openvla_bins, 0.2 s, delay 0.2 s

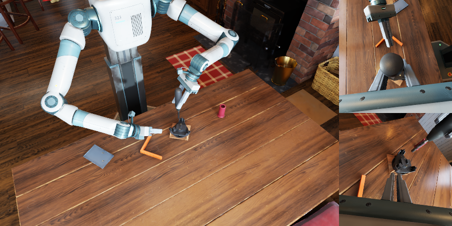R -61 101 1386, 65 7 75, 75 2 -66, 8. L 40 -49 1334, -41 75 51, -47 -66 59, 37. Base. Camera 1220, -2 -66 -75

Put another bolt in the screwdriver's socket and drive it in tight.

105 138 126 91 107 98 18 113 137 120 128 143 147 0 128 128 128
